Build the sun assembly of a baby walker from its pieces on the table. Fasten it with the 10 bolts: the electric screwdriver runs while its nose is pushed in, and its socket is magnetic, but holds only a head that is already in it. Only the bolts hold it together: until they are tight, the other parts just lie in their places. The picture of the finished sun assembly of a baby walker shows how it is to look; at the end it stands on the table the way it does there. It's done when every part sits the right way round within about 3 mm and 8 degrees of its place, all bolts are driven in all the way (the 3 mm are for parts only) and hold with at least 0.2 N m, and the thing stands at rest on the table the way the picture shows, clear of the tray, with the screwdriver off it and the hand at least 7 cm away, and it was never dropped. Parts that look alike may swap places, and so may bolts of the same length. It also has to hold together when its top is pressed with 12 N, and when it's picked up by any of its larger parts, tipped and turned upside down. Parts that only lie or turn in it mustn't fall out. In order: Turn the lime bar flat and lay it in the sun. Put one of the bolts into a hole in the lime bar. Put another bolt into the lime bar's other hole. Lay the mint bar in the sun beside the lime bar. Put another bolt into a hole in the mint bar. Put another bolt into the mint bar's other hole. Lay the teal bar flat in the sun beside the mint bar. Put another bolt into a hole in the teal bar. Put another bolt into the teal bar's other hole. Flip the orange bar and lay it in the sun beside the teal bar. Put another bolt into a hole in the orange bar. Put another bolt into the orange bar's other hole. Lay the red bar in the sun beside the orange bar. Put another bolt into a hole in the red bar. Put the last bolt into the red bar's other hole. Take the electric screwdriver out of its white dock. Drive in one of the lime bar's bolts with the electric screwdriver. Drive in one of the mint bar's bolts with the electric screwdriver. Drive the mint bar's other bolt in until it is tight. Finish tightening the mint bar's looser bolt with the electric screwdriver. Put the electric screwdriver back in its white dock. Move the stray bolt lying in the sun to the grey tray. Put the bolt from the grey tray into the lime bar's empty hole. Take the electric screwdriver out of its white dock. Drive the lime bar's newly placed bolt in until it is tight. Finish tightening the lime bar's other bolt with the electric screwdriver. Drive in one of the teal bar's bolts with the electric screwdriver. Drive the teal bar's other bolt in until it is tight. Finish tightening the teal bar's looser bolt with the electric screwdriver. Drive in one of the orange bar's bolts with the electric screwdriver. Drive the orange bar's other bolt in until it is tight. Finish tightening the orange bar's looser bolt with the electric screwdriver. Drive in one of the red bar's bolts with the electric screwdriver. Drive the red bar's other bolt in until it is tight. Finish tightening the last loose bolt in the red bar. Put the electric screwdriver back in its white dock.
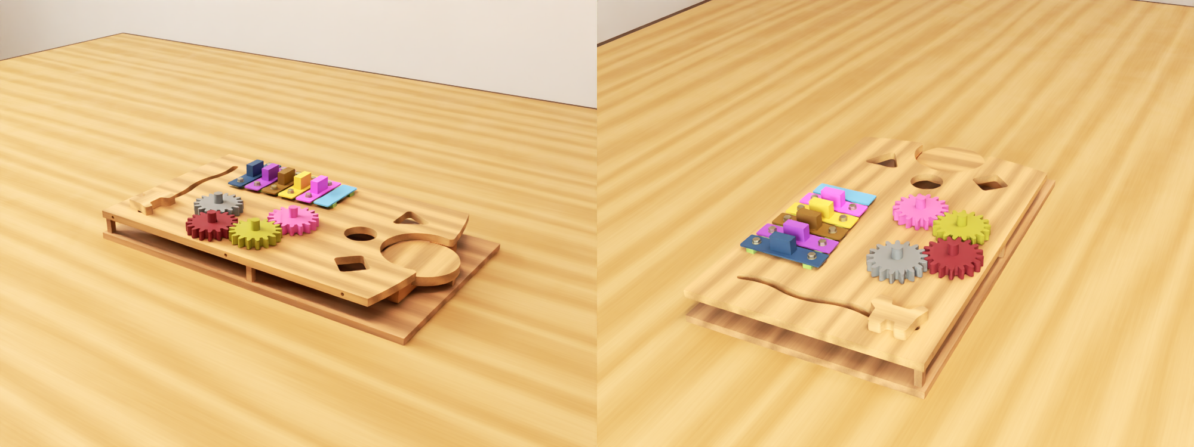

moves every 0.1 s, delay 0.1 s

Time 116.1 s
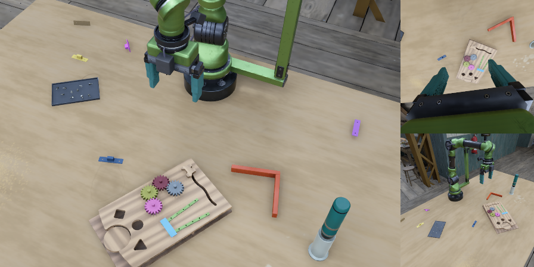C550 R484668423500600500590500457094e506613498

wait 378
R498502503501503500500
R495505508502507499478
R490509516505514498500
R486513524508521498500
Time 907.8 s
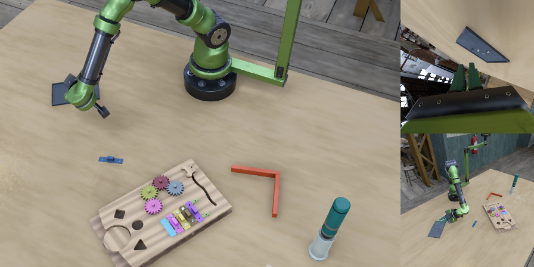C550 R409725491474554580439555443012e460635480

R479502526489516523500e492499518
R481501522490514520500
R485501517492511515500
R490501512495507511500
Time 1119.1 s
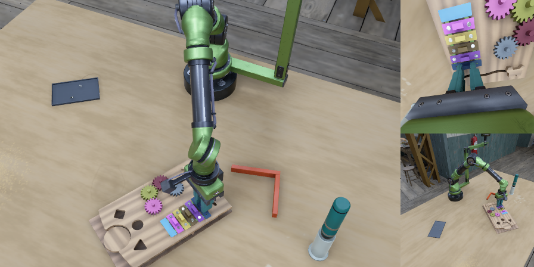C550 R500735389500600499444500583017e497634453

hold
hold
hold
hold
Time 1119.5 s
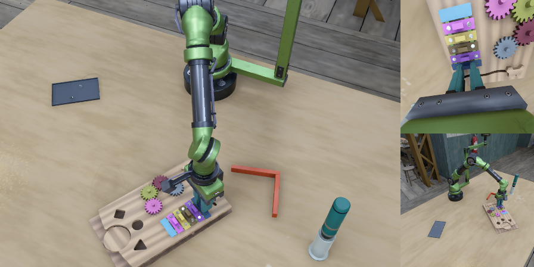C550 R500735389500600499444500583017e497634453

hold
hold
hold
hold
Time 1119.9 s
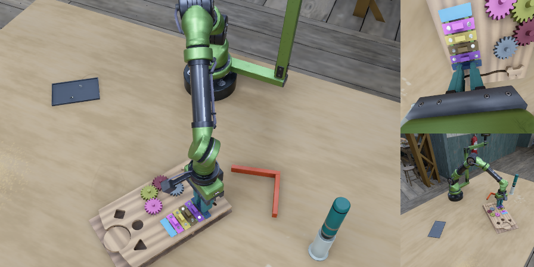C550 R500735389500600499444500583017e497634453

hold
hold
hold
hold
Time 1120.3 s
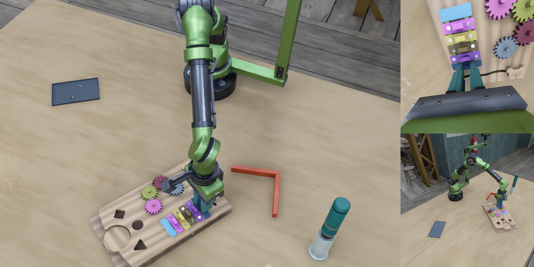C550 R500735389500600499444500583017e497634453

hold
hold
hold
R500500500500501500514
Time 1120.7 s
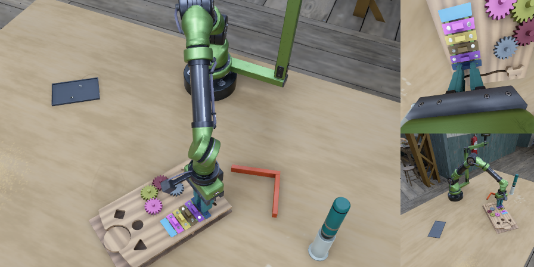C550 R500735389500600499444500583017e497634453

R500500500500501500508
hold
hold
hold
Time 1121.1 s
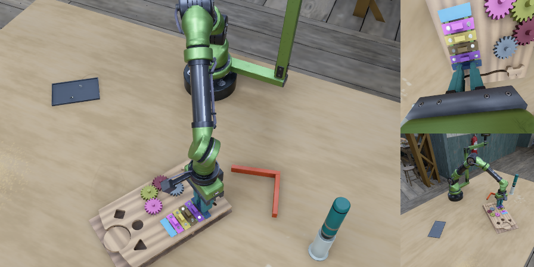C550 R500735389500600499445500584019e497634453

hold
hold
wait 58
R499496501
R499489501500500500487
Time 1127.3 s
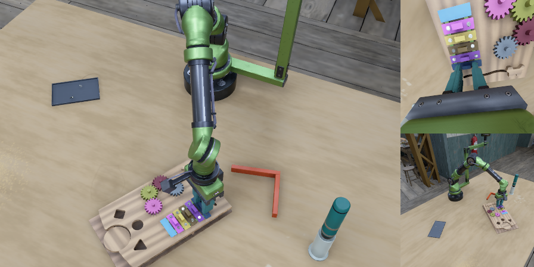C550 R500735389500600499445500584025e497634453

R495486505500505499500
R487487511500514497500
R480491518501524495500
R475497522501531494500
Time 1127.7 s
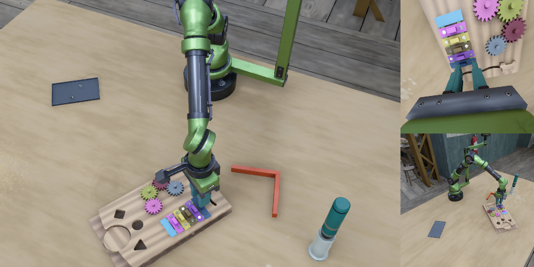C550 R497730391502600499454502589025e496631458

R473500524500534493500
R473500524500534493500
R473500524500534494500
R473500524499534494500
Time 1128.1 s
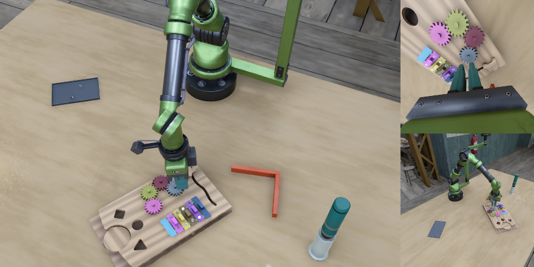C550 R486729401511599496503504600012e492626466

R472500524499534495500
R472500523498534495500e500492517
R471500524497535496500
R471499525497535496500
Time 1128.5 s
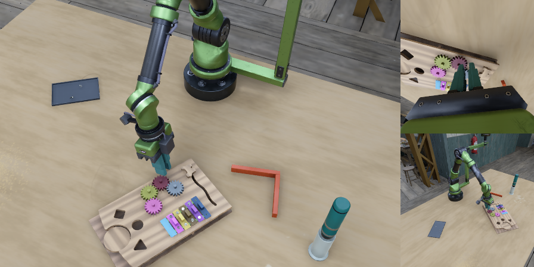C550 R475729411515598488548504588012e490622474

R470500524497534497500
R469501523496534497500
R468501524496534498500
R467500525496534499500
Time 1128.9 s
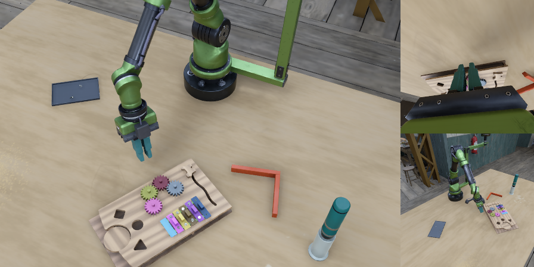C550 R460729423509596473590504544012e489619481

R467499526495535499500
R467500527495535499500
R467500528496534500500
R467500528496534501500
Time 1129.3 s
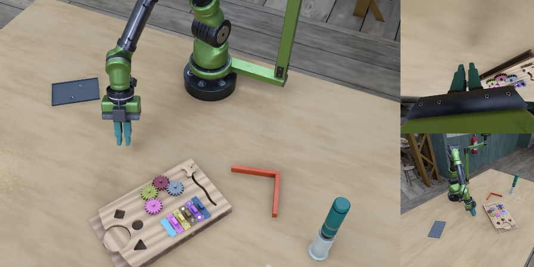C550 R445729435494594465600503491012e489617487

R467500529495534502500
R467501531496534503500
R467501533496535504500
R468500532496535505500
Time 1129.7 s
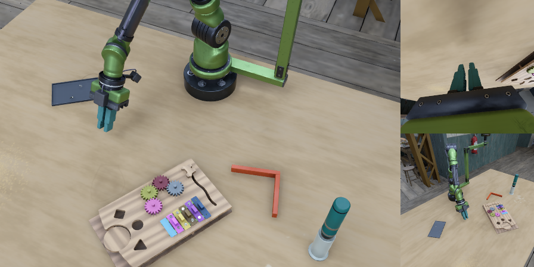C550 R430729449474591467581503442012e489616490

R469499535497534506500
R469499537498534507500
R470500539499534508500
R472500541499534509500
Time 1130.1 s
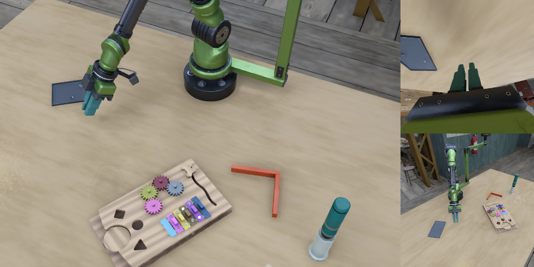C550 R416729465452586483540504408012e488617489

R474500544500534510500e490506489
R476500546501533510500
R477499547502533511500
R479499548502533512500
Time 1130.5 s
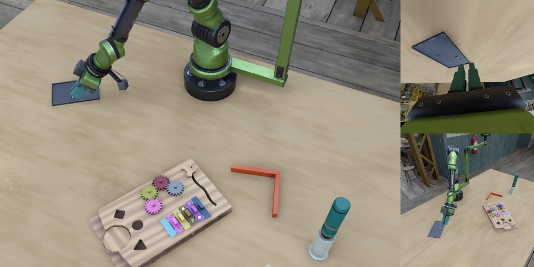C550 R405729485439578512488505401012e484620484

R483499545503530512500
R488497539503526511500
R492496530503520510500
R494497522503514507500
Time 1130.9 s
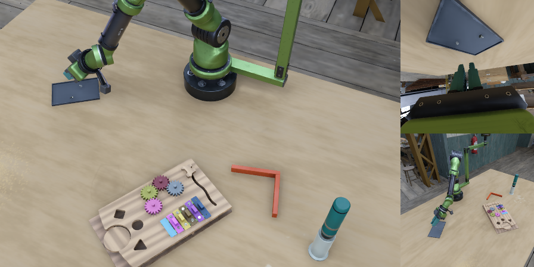C550 R398728505439566544444503417012e477626476

R496498515502509505500
R498499509501505503500
R500500504501502501500
hold
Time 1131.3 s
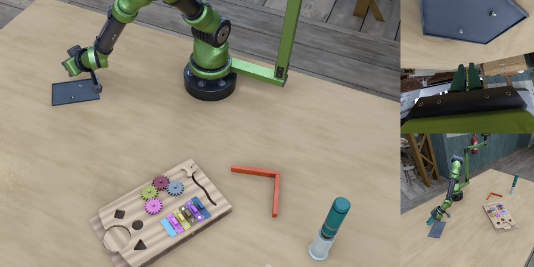C550 R396727512441559555431500427012e474629472

R500500500500500500500
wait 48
R500501499
R502504497
R506508494
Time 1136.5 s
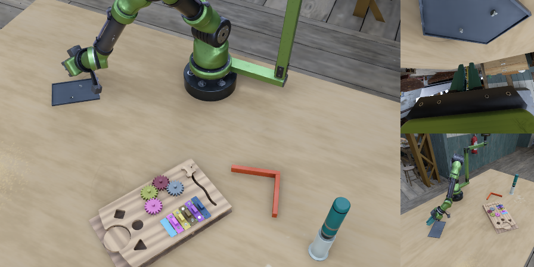C550 R396727512442559556431500428012e474629472

R511515489500499500500
R514519485500498500500
R512518485500498500500
R509516489500498500500
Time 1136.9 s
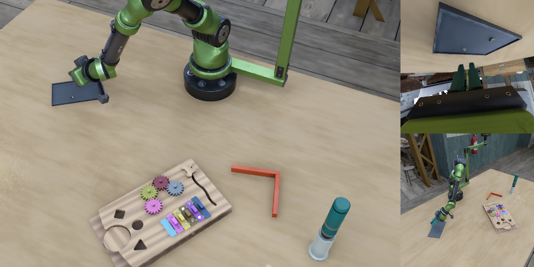C550 R401734507441559555432500426012e474632467

R506513494
R503510498
R501507500
R500504500
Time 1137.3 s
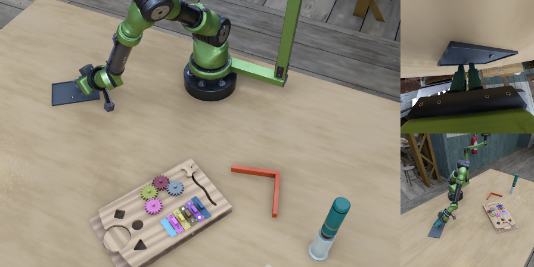C550 R403739505440559554433500426012e473636462

R499502500
hold
hold
hold
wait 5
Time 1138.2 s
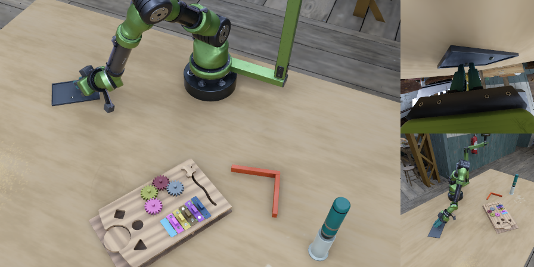C550 R403740505440559554433500425012e472637462

hold
hold
hold
hold
hold
hold
hold
hold
hold
hold
hold
hold
hold
hold
hold
hold
hold
hold
hold
hold
hold
hold
hold
hold
hold
hold
R500500500500500500488
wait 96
R500497500
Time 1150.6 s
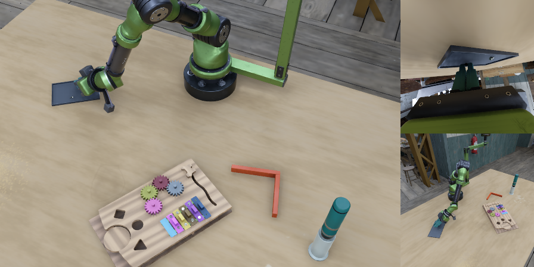C550 R403740505440559554433500425006e472637462

R500490500
R501483494497501503500
R502478483491502507500
R505477471484504511500
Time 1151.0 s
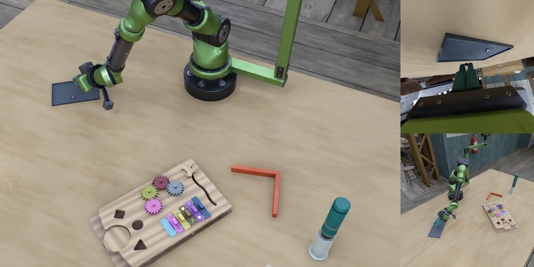C550 R403735503438559552433495426006e475634464

R509480460477506515500
R511486453472507515500
R512491452469506512500
R514495452467505507500
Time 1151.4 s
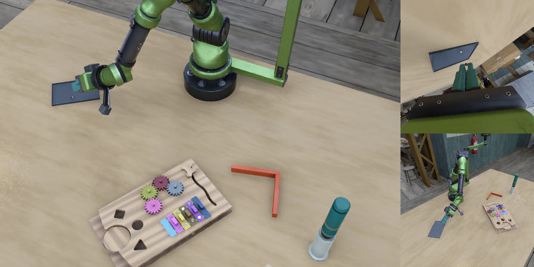C550 R407727484429561536432455442006e486625469

R516499451466504502500
R519502449466503497500
R523504449468501491500
R527503451471499487500
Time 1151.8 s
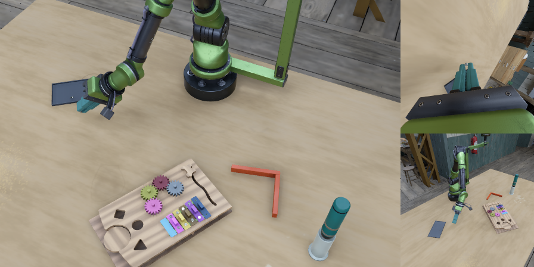C550 R415727462430571505430433476006e492620476

R531502453475497483500
R536502457480495482500
R541501461485492483500
R542501465489491484500e516498497
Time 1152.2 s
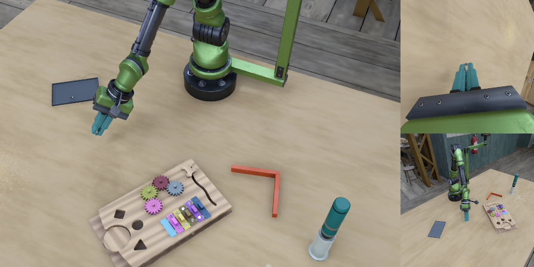C550 R429728441449582475416446494006e494617483

R541500468492491485500
R540499470494492486500
R541499470495495485500
R543500468496498483500
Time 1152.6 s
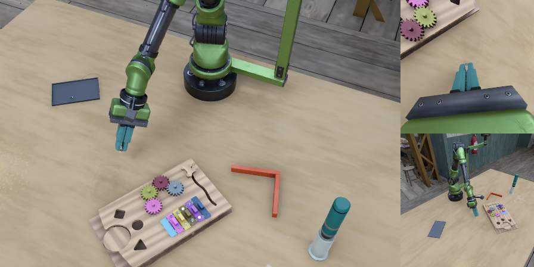C550 R448728427473587459407466488006e500617482

R545499469499502483500
R546498471503504484500
R546499473506507486500
R544499474508508488500
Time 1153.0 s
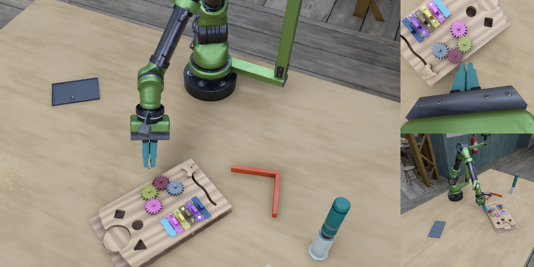C550 R468727413494592461401490492006e507618476

R544499473509508492500e532512481
R543499473508508496500
R539500477506507499500
R531501482505505500500e518509492
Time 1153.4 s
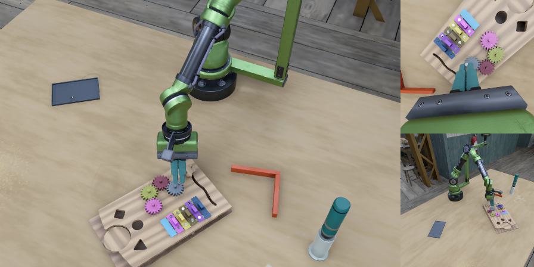C550 R487727401500596473400501503006e520623468

R520504488503503500500
R510507494501502500500e501504494
R505507497
R501505499
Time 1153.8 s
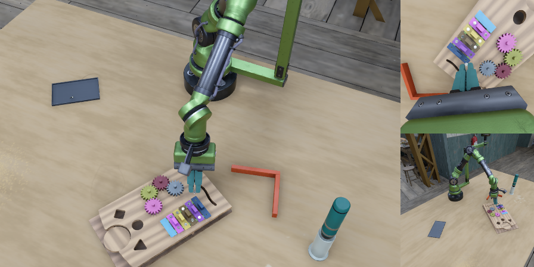C550 R495729397498597477400500507006e525627465

hold
R500501500
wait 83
R500501500
R500505498
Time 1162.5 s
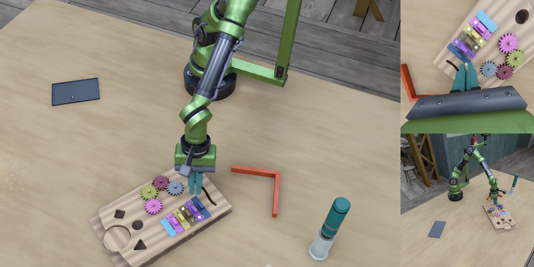C550 R495730396498597477400500507006e525627464

R500508497
R501508498
R501507499
R500506500
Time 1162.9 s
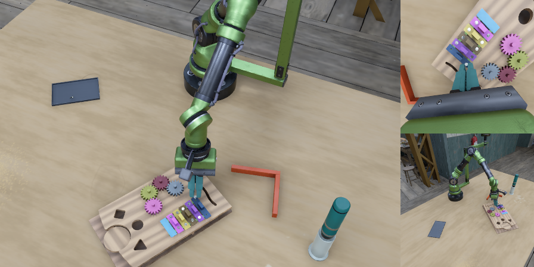C550 R495733395498597477400500507006e525629462

R499504500
R499503500
R500503500
hold
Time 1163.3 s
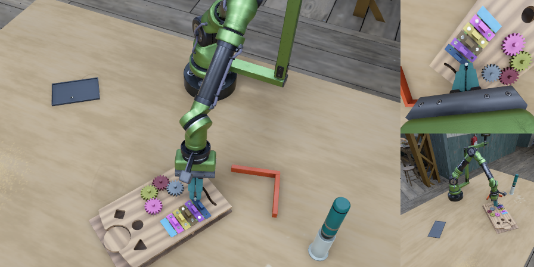C550 R495735395498597477400500507006e525629461

hold
hold
hold
hold
